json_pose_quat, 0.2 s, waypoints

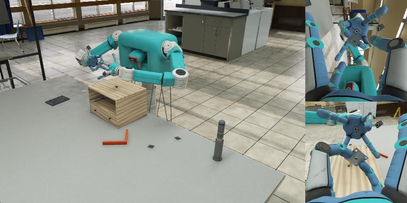R 446 24 1091, 0 100 -8, 64 -6 -76, 21, tips 0 -18 111, 86 0 116, 0 17 111, -86 0 116. L 445 82 1095, 0 -100 0, 71 0 70, 66, tips 0 40 123, 87 0 116, 0 -39 123, -86 0 116. Base. Camera 1349 1373 1588, -64 -63 -43, -70 71 0
{"right": {"position": [0.446, 0.024, 1.091], "rotation": [0.638, -0.690, -0.250, -0.233], "gripper": 0.021, "thumb": [0.000, -0.018, 0.111], "index": [0.086, 0.000, 0.116], "middle": [0.000, 0.017, 0.111], "ring": [-0.086, 0.000, 0.116]}, "left": {"position": [0.445, 0.082, 1.095], "rotation": [0.651, 0.653, 0.272, -0.274], "gripper": 0.066, "thumb": [0.000, 0.040, 0.123], "index": [0.087, 0.000, 0.116], "middle": [0.000, -0.039, 0.123], "ring": [-0.086, 0.000, 0.116]}, "base": [0.000, 0.000, 0.000]}

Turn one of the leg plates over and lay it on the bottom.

{"right": {"position": [0.446, 0.038, 1.093], "rotation": [0.651, -0.663, -0.262, -0.262], "gripper": 0.007, "thumb": [0.000, -0.016, 0.109], "middle": [0.000, 0.014, 0.110]}, "left": {"gripper": 0.062, "thumb": [0.000, 0.039, 0.122], "index": [0.091, 0.000, 0.112], "middle": [0.000, -0.037, 0.122]}}
